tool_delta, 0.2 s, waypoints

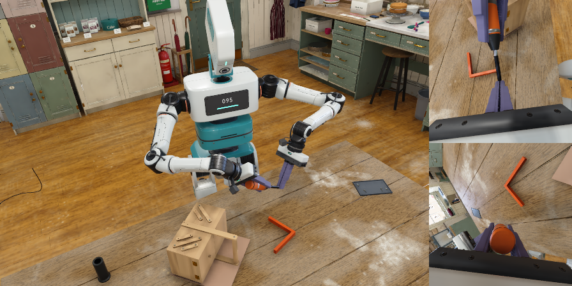R 126 895 1028, 66 70 29, -75 60 26, 37. L 210 957 1100, -36 89 -28, -63 -1 77, 2. Base. Camera 1854, -4 55 84, 100 8 0

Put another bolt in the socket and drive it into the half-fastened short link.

R499500500500500500464 L508500500500501500498 B500500500
